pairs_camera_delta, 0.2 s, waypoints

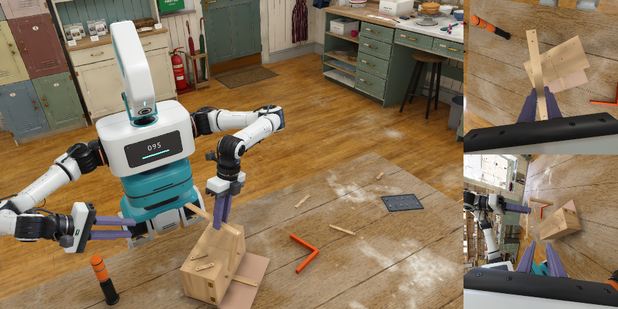R -299 214 1044, 74 15 66, -36 91 21, 28. L -37 214 1118, -14 91 39, 62 -23 75, 20. Base. Camera 1854, -8 -83 -55

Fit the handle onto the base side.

R: position x=-31 y=+20 z=-14 rotation rx=-0.1 ry=-0.2 rz=+0.1 | L: position x=+18 y=+35 z=+24 rotation rx=+4.6 ry=-3.2 rz=-8.6 grip=-10 | base forward=+0 left=+0 turn_left=+0.0
